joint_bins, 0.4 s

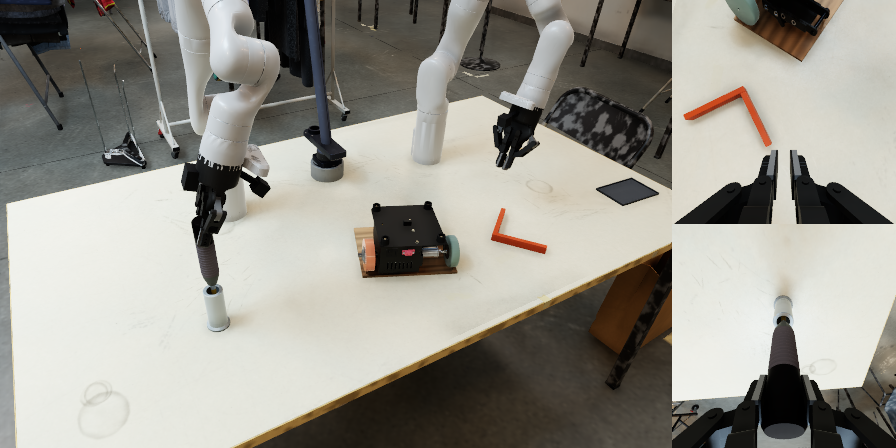R joints -10 16 -4 104 24 62 77, 436 -480 243, -4 -34 -94, 99 -12 1, 33. L joints -28 17 -13 124 -24 43 114, 381 321 155, 6 -33 -94, -99 -17 0, 12. Camera 1190 -627 787, -71 39 -59, 48 88 1

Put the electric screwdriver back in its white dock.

129 132 128 133 130 120 123 71 128 128 128 128 128 128 128 36
